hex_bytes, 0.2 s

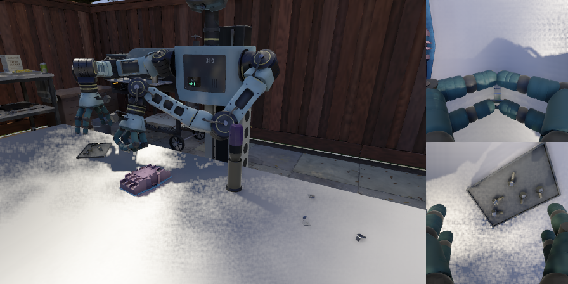R -463 285 954, 0 100 0, -34 0 -94, 112, tips 19 -66 131, 19 66 131, -19 66 131, -19 -66 131. L -287 332 792, -20 94 -29, -84 -1 55, 0, tips 19 6 109, 19 -7 109, -19 -10 109, -19 10 109. Base. Camera 375, 0 34 94, 100 -1 0

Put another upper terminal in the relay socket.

8008008008008008000008008008008008008008008008008008008008845F08147F66E082BFFF800800800800800800800800800800800800800800800
